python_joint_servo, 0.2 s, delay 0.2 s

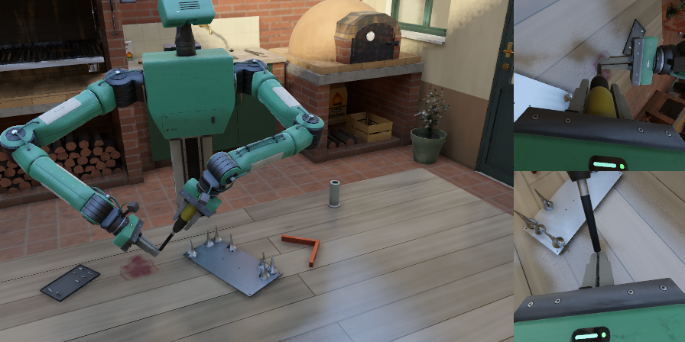R joints 66 55 -91 96 -70 36 126, 597 -191 861, 18 69 -71, 97 -25 -1, 2. L joints 74 15 -82 77 102 -63 24, 620 -101 965, -14 -59 -79, -45 -67 58, 34. Torso joints 680. Base. Camera 1768 -149 1637, -88 21 -42, 24 97 -2
right.servo_j([1.146, 0.952, -1.593, 1.684, -1.217, 0.631, 2.195])
right.gripper.move(0.002)
left.servo_j([1.300, 0.270, -1.435, 1.350, 1.779, -1.101, 0.423])
left.gripper.move(0.034)
torso.move(0.680)
base.move(0.000, 0.000, 0.000)

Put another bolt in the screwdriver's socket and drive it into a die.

right.servo_j([1.146, 0.953, -1.593, 1.685, -1.217, 0.630, 2.196])
right.gripper.move(0.000)
left.servo_j([1.295, 0.271, -1.425, 1.351, 1.773, -1.106, 0.361])
left.gripper.move(0.000)
